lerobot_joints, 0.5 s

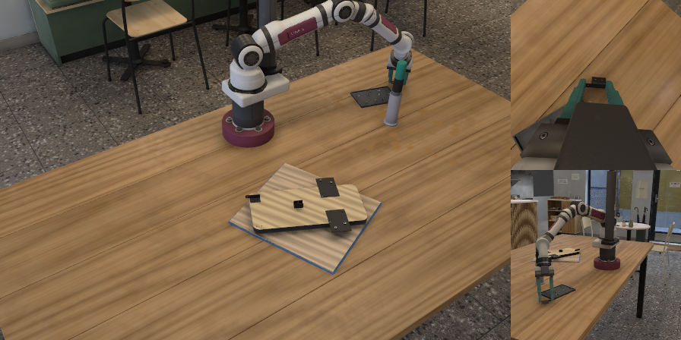R joints -74 66 62 28 45 -93, 68 602 23, -30 40 -86, 80 60 0, 39. Camera 1183 -754 1045, -63 42 -65, 55 83 0
{"j1.pos": -74.4, "j2.pos": 66.1, "j3.pos": 62.5, "j4.pos": 28.1, "j5.pos": 45.2, "j6.pos": -93.4, "grip.pos": 48}

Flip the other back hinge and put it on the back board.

{"j1.pos": -74.0, "j2.pos": 56.4, "j3.pos": 64.4, "j4.pos": 20.5, "j5.pos": 54.3, "j6.pos": -90.5, "grip.pos": 36}
